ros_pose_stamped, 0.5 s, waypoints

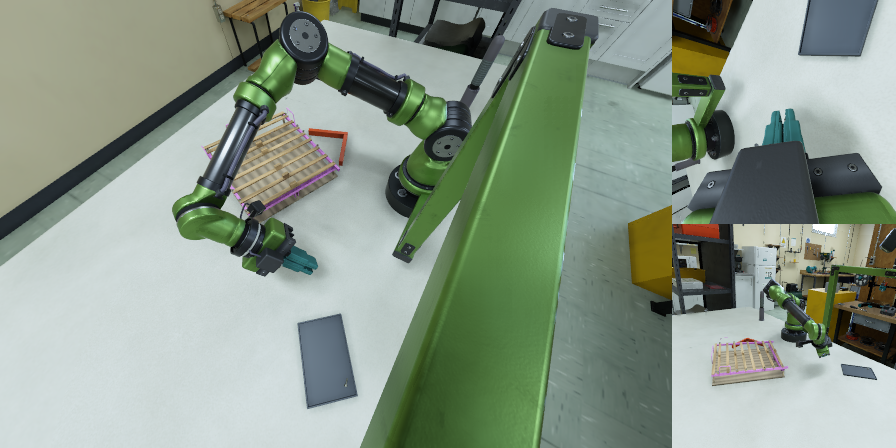R 133 343 77, -66 -24 -71, 34 75 -57, 6. Camera 12 444 528, 23 -41 -88, -87 -49 0
pose: {position: {x: 0.1329, y: 0.3431, z: 0.0767}, orientation: {x: -0.270, y: -0.884, z: 0.228, w: 0.304}}
gripper: {position: 0.0062}

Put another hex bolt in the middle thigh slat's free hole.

pose: {position: {x: 0.1895, y: 0.2831, z: 0.0867}, orientation: {x: -0.529, y: -0.776, z: 0.278, w: 0.203}}
gripper: {position: 0.0038}
